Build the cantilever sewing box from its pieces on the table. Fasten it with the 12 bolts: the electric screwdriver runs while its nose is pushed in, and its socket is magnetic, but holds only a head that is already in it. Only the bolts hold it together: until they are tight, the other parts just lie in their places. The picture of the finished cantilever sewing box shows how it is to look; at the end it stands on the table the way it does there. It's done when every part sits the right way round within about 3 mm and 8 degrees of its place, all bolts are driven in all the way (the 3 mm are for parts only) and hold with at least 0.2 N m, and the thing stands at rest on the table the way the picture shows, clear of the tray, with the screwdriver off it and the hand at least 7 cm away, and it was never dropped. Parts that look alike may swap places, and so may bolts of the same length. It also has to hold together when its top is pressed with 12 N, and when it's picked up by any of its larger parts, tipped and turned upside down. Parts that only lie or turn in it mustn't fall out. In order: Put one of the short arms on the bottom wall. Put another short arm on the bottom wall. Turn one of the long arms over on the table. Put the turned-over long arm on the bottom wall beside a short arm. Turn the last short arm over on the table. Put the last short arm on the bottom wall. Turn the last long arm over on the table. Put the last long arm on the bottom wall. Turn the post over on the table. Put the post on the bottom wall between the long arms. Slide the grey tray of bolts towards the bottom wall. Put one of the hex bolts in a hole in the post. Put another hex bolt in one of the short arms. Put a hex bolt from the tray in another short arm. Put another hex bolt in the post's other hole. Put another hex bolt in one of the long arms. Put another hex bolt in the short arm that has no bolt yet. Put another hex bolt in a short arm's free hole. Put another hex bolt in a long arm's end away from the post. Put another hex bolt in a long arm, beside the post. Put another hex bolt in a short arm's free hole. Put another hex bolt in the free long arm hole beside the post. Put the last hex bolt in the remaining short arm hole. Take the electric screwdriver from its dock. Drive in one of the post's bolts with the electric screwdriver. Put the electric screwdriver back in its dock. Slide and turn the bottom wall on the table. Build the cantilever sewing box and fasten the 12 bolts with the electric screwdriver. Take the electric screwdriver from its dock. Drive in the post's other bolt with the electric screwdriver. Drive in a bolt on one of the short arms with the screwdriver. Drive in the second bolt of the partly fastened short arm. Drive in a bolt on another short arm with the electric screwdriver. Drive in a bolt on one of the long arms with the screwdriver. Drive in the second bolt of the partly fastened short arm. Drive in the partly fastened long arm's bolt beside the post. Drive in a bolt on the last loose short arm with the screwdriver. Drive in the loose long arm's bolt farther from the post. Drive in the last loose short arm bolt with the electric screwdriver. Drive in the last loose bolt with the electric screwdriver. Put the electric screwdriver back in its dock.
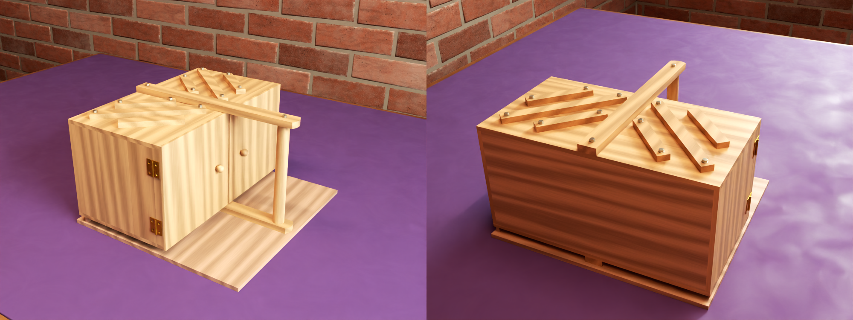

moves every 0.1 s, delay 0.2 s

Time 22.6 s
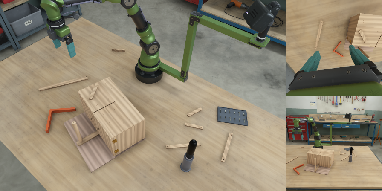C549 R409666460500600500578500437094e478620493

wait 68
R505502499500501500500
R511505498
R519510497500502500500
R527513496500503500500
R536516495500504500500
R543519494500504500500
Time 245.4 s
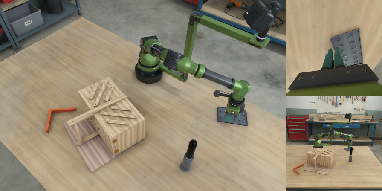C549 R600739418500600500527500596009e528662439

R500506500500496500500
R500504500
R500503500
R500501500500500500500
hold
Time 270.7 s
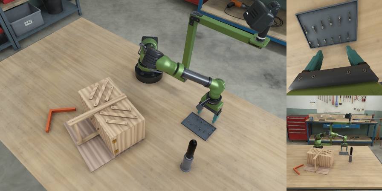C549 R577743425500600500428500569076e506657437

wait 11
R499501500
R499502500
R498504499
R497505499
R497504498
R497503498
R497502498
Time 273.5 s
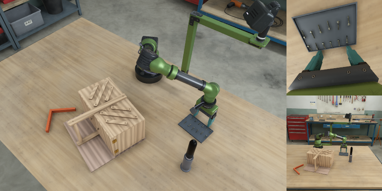C549 R570745420501600501432500574076e499658437

R487501492500505501500
R486501492500505501500
R486501492500505501500
R486501492500504501500
R486501493500504501500
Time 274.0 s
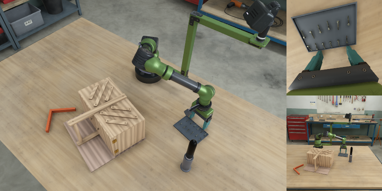C549 R565745417501600500437500577076e496658437

R489501494
R492501496500503501500
R494501496
hold
hold
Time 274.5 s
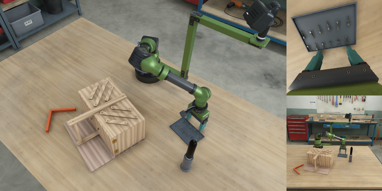C549 R561745415502600501440501580076e492657438

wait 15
R496501498
R496499498
R496497498
R497494497
R497488496
R494481494
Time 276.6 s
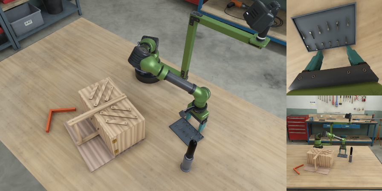C549 R560745415501600501440500580076e492657438

R492476494500500501495
R490474491e492490508
R490476490500499500500
R492482492
R495488495500500500495
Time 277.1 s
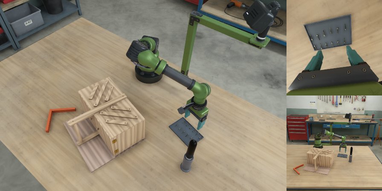C549 R557735411500600501441500580076e490652442

R498494498
R500498499500500500495
R500500500
R500500500500500500495
hold
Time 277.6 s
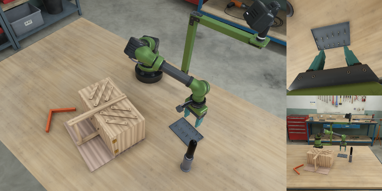C549 R554729409500600501440500580061e488649443

R500500500500500500495
hold
R500500500500500500495
hold
R500500500500500500495
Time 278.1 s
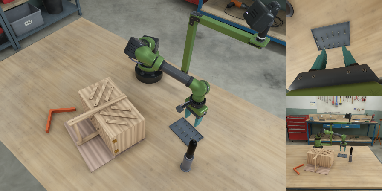C549 R554729409500600501440500580046e488649444

hold
R500500500500500500495
hold
R500500500500500500495
hold
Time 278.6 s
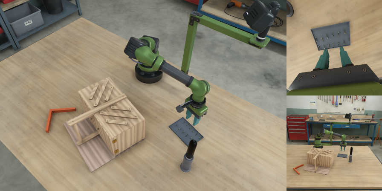C549 R554729409500600501440500580036e488649444

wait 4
R500500500500500500503
hold
hold
hold
R500500500500500500496
hold
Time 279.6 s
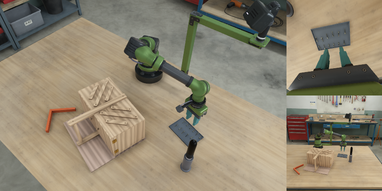C549 R554729409500600501440500580034e488649444

hold
R500500500500500500506
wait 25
R499503500500499500500
R498508499
R497514497500498500500
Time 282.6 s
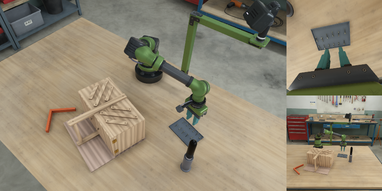C549 R554729409500600501440500580030e488650443

R496517496500497500500
R496517496499496500500
R497516497499497500500
R498511498500498500500
R499505499
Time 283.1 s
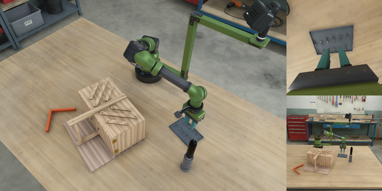C549 R552737407500600500436500577030e488653442

hold
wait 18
R500500500500500501481
R500502500
R500504500500501500500
R501507500
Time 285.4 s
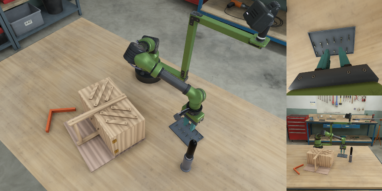C549 R552739407500600500435500576030e488654441

R501509500500501500500e499508496
R501508500
R500507500
R500506499
R500505499
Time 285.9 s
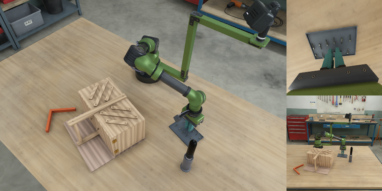C549 R552743407500600500436500577011e488657439

R500504500
R500504500
hold
hold
R500500500500500500489
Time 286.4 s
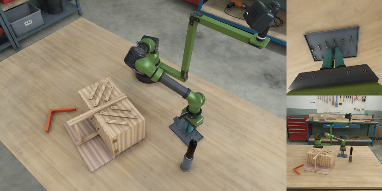C549 R552745407500600500436500577011e488658438

hold
hold
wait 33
R500499500
R500498501
R498491500499501501500
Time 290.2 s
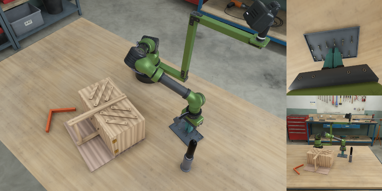C549 R552745407500600500436500577006e488658438

R497483500498502502500
R492474499496503505500
R486467499494505509500
R478461499491507513500e506467522
R471459501489508516500
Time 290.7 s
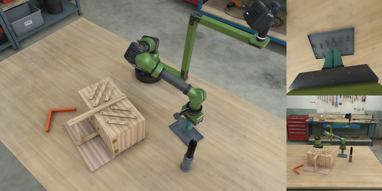C549 R550738407496600497438500579006e488652442

R466460502490508517500
R462461504490509517500
R459463505491509517500
R457466504492508517500e506477529
R455469504492508518500
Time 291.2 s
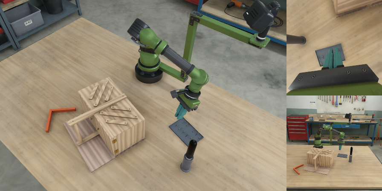C549 R535717407468593481450500587006e492634456

R454471506493509518500
R453472507493509518500
R452472507494508518500
R451474508494509520500
R450477508494510521500e503496509
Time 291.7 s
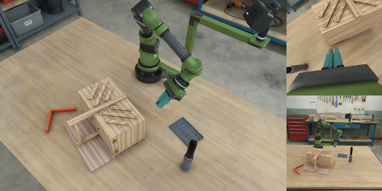C549 R508698411434572476466500594006e497621475

R451481507495510522500
R452485507495510524500
R459491507496510524500
R468497506497509522500
R479504504498507518500
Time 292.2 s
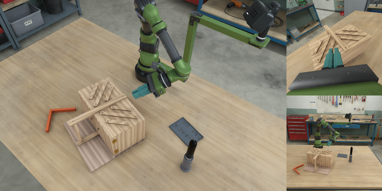C549 R484688414410541484482500598006e498621476

R487509503499505513500
R493511502500504507500
R497509501
R500505500
R500502500
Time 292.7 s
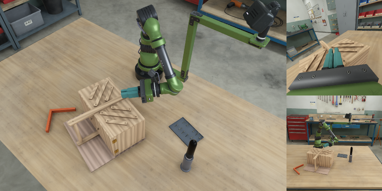C549 R473690416401513495495500600006e500627465

hold
hold
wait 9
R500500501
R500501504
R500501507
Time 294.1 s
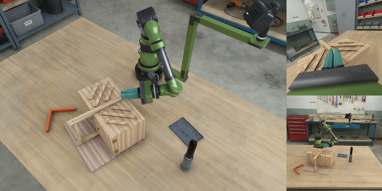C549 R473692416401513495495500600006e500627464

R500502510
R499502512
R499503511500500501500
R499503509
R500504505
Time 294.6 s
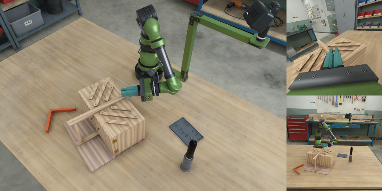C549 R472693422401512495495500600006e500626466

R500504501
R500504500
R500503500
R500502500
R500502500
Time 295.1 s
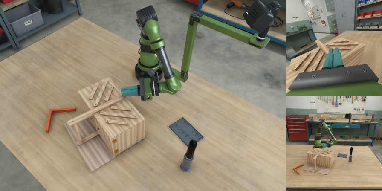C549 R472695423401512495495500600006e500627465

R500502500
hold
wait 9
R500501500
R500502500e496502498
R500503501
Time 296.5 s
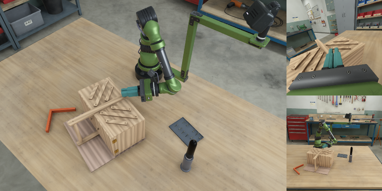C549 R472695423401512495495500600006e500627464

R500503501
R500503500
R500503500
R500503501
R501502501
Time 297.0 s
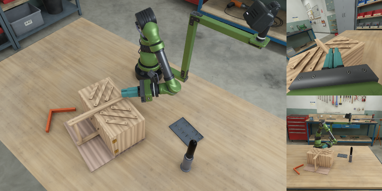C549 R472697423401512495495500600006e499628462

hold
R500502501500500499500
hold
hold
hold
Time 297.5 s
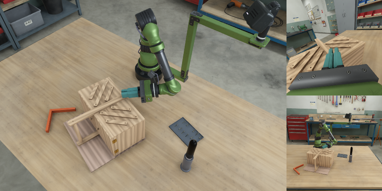C549 R472697423401512494494501600006e499628462

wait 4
R500501501501501499515
R500500500501501499507
hold
R500500500500500500500
hold
hold
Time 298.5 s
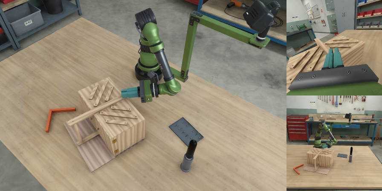C549 R472697423401512495495500600013e499628462

hold
hold
hold
hold
hold
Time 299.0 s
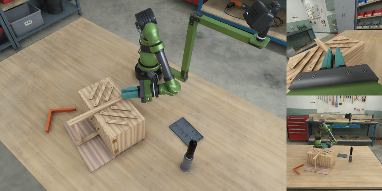C549 R472697423401512495495500600013e499628462

hold
hold
hold
hold
hold
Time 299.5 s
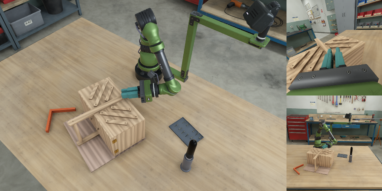C549 R472697423401512495495500600013e499628462

hold
hold
hold
hold
hold
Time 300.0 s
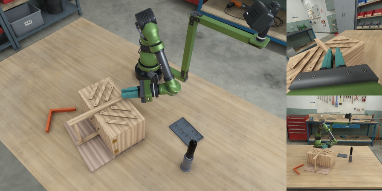C549 R472697423401512495495500600013e499628462

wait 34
R500499500
R500497500
R501495500500500499500
R502491499500499498500
R504489498500498495500
R509488496501497489500
R515490494502495484500
